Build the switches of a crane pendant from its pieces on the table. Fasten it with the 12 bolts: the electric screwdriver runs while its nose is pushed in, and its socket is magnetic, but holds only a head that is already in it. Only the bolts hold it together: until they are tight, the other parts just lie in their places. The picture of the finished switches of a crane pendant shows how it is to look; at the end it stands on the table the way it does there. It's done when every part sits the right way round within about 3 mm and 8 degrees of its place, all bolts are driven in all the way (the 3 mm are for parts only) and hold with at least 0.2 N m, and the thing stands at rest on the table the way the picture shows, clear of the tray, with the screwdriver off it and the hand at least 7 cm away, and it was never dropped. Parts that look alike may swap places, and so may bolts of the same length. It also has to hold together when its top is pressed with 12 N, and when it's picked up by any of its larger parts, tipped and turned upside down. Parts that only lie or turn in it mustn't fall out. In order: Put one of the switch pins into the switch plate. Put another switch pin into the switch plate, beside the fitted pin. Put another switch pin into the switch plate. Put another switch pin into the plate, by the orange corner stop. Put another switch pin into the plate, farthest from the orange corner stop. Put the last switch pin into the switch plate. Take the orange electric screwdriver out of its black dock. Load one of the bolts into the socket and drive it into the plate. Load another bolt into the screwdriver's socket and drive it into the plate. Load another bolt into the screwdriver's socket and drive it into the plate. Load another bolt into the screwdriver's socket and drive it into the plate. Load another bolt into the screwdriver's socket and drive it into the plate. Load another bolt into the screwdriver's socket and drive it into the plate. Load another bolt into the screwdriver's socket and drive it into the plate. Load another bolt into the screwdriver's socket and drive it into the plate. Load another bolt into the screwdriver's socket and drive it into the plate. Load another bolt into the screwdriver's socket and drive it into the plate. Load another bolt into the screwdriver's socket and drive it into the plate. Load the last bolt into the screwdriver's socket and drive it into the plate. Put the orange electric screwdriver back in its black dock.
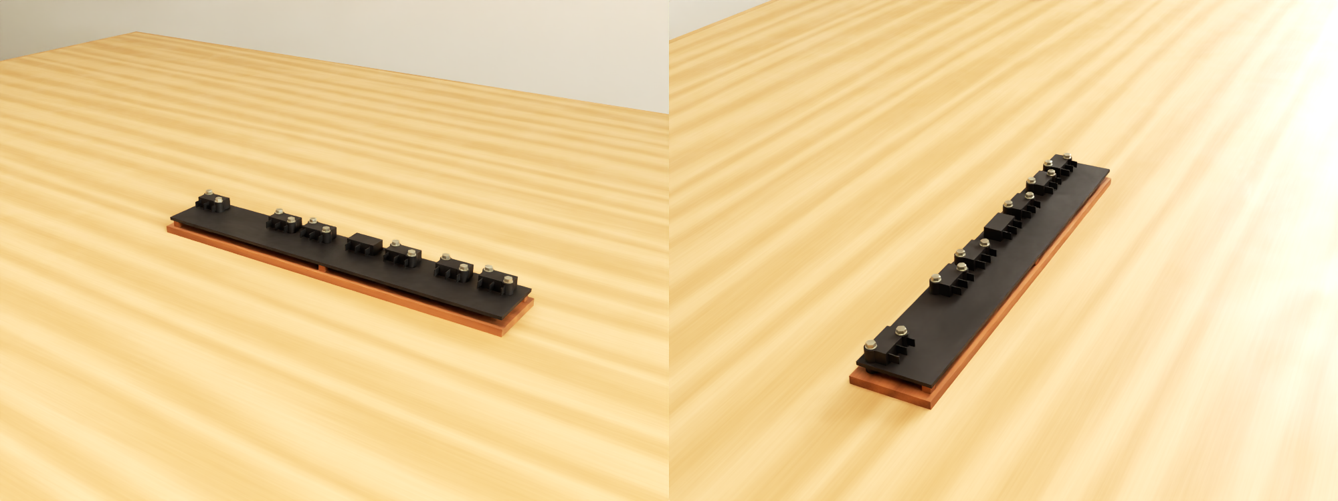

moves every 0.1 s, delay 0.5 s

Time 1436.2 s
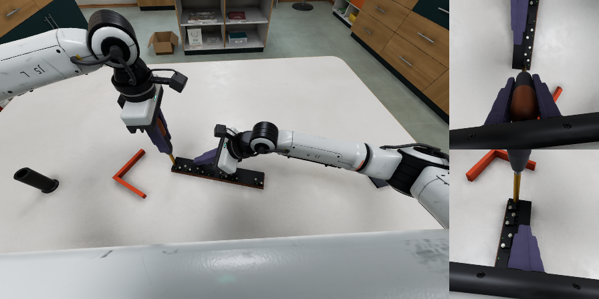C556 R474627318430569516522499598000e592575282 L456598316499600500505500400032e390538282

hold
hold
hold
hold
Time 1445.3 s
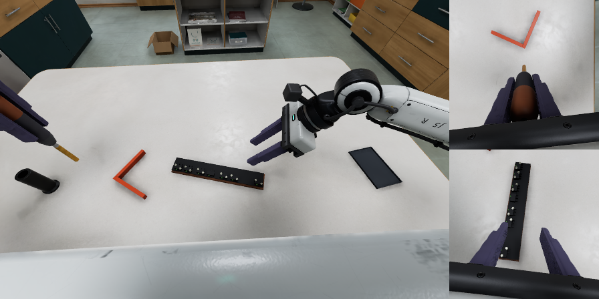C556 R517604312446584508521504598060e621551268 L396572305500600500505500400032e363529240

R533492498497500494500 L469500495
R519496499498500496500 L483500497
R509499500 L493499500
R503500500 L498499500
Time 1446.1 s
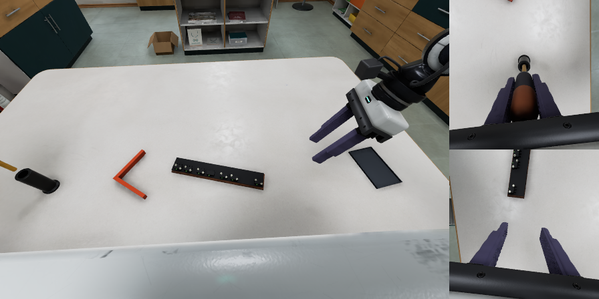C556 R557595308466594499522509597060e630541253 L357573298500600500505500400032e360531228

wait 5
L500500500
L500503500
L500511500
L500520500
L501525500
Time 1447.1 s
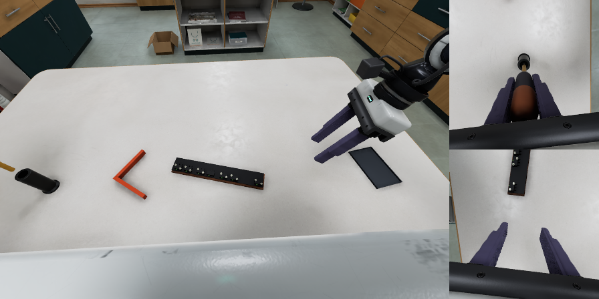C556 R559594308467594498521509597060e630540253 L356573298500600500505500400032e360531227

L501526501
L501527501
L500528500
L499527500
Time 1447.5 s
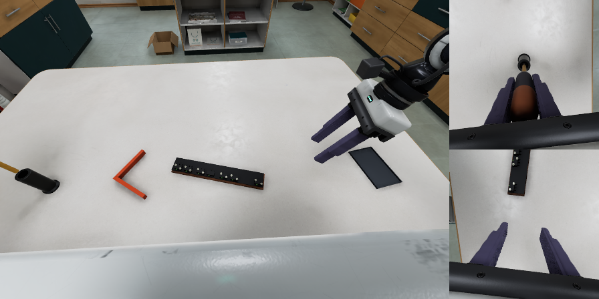C556 R558594308467594499521509597060e630540253 L356575298500600500505500400032e360532227

L499525500
L500520500
L501515499
L501510499
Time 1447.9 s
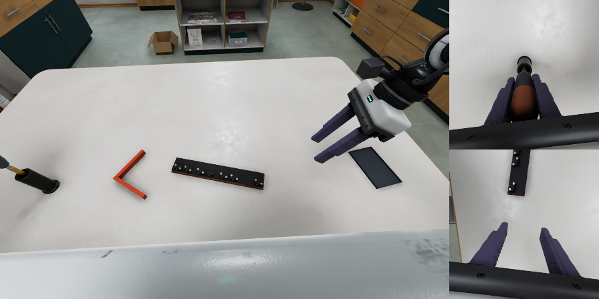C556 R558594308467594498521509597060e630540253 L356589299500600500505500400032e360533224

L500505500
L501502500
L501502500500501500524
L502502500
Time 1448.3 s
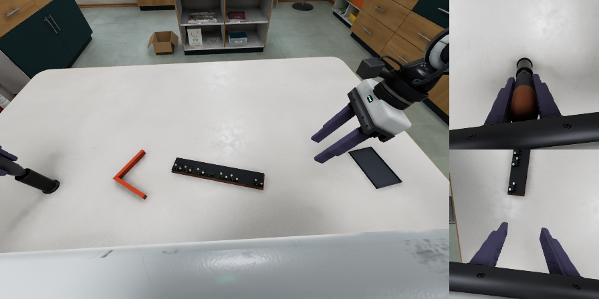C556 R559594308467594498521509597060e630540253 L356599299500600500505500400032e360534223

L502501500500500499500
hold
hold
hold
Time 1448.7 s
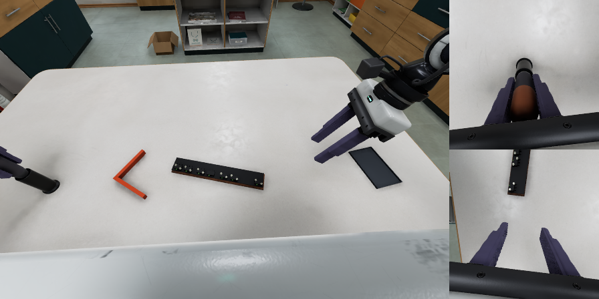C556 R559594308467594499521509597060e630540253 L355602298499600500505500400032e360534223

hold
hold
hold
hold
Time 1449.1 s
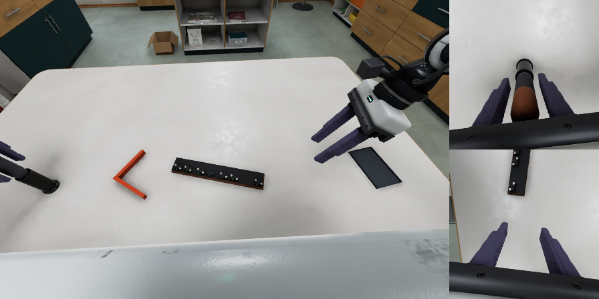C556 R559594308467594499521509597060e630540253 L356603299499600500504500400056e360534223

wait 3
L500498500
L500495500
L500488500
L500477500
L500468501
L500462501
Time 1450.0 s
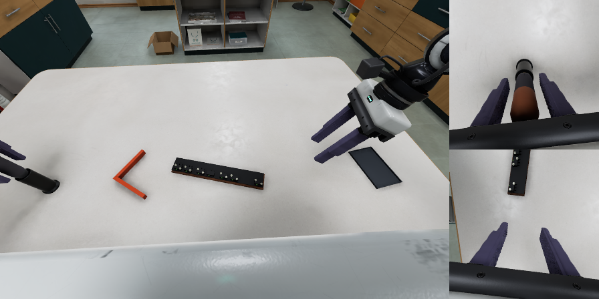C556 R558594308467594499521509597060e630540253 L356603298499600500504500400056e360534223

L500459501
L500458500
L500464499
L502473499
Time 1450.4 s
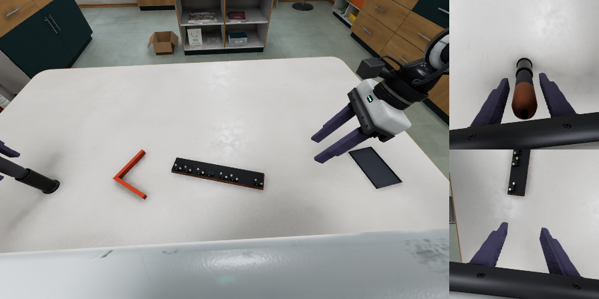C556 R558594308467594499521509597060e630540253 L356599298499600500504500400056e360534223

L509483499
L521491497
L532494495
L540494494
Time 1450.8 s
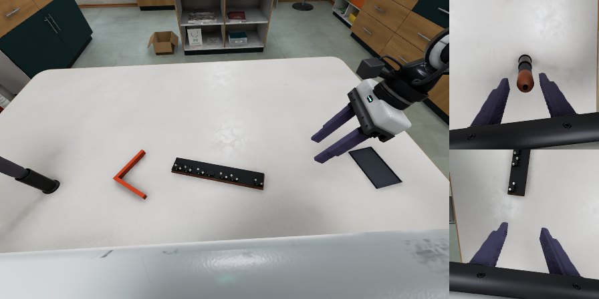C556 R558594308467594499521509597060e630540253 L356582299499600500504500400056e360533226

L542495493
L540496493
L531497495
L518498497
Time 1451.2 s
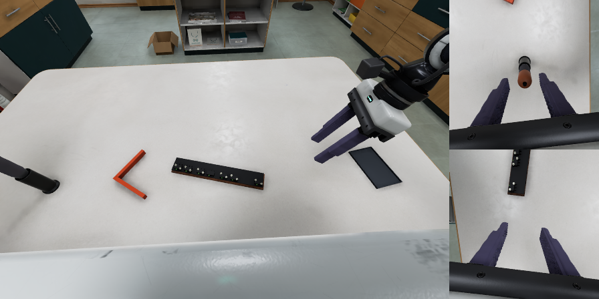C556 R558594308467594499521509597060e630540253 L359571298499600500504500400056e360532228

L508499499
hold
hold
L500500500
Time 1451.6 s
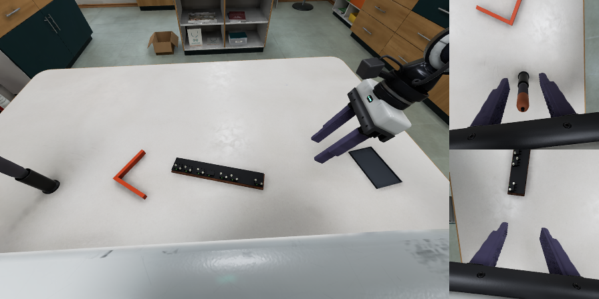C556 R558594308467594498521509597060e630540253 L376568295499600500504501400056e360531228

hold
hold
hold
hold
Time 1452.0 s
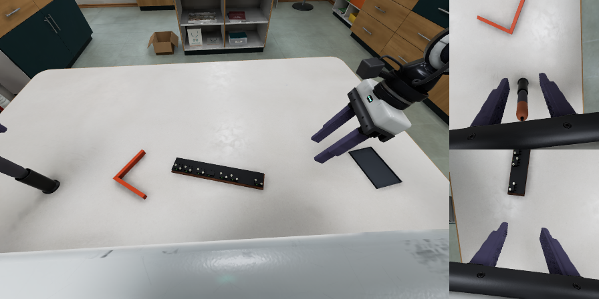C556 R558594308467594499521509597060e630540253 L383568294499600500504500400056e360531229

hold
hold
hold
hold
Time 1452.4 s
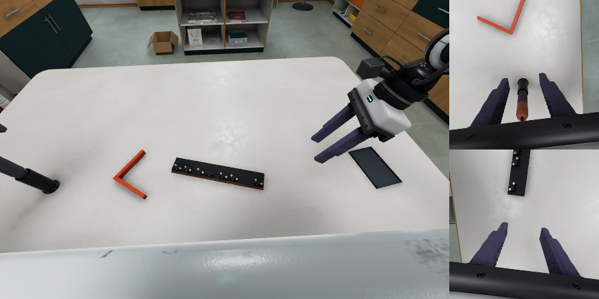C556 R558594308467594499521509597060e630540253 L383568294499600500504500400056e360531229

hold
hold
hold
hold
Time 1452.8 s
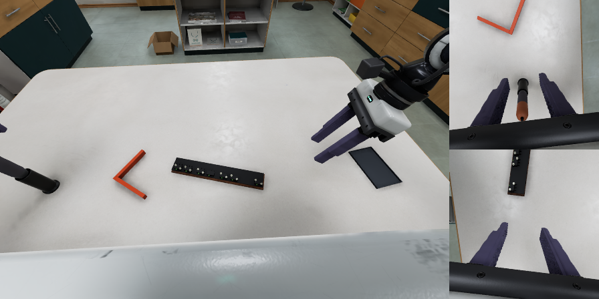C556 R558594308467594499521509597060e630540253 L383568294499600500504500400056e360531229

done
